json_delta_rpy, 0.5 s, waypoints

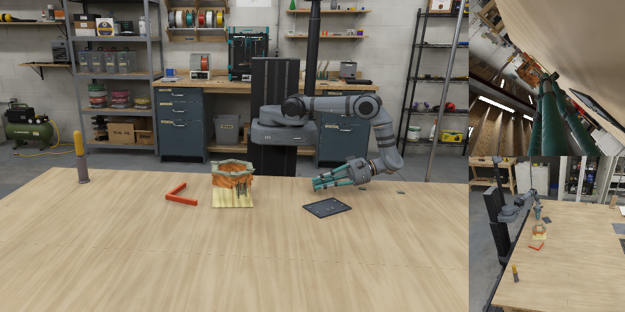R 397 169 41, 14 -95 -28, -4 28 -96, 19. Base. Camera 1678 -31 595, -94 -9 -33, -10 100 0

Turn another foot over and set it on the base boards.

{"arm": {"position": {"x": 1.2, "y": -1.1, "z": -1.9}, "rotation": {"roll": -1.0, "pitch": -0.1, "yaw": 0.5}, "grip": 0.12}, "base": {"forward": 0.0, "left": 0.2, "turn_left": 0.0}}
